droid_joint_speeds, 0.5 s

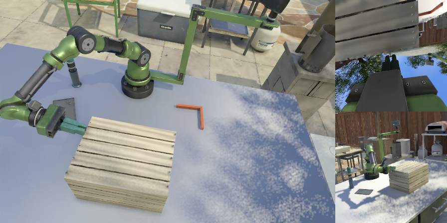R joints 36 51 3 70 2 144 -6, 444 -92 212, 0 98 -21, -100 0 0, 6. Camera 820 168 840, -64 1 -77, -13 98 12

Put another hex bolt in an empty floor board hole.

[0.00, 0.00, 0.00, 0.00, 0.00, 0.00, 0.00, 0.78]
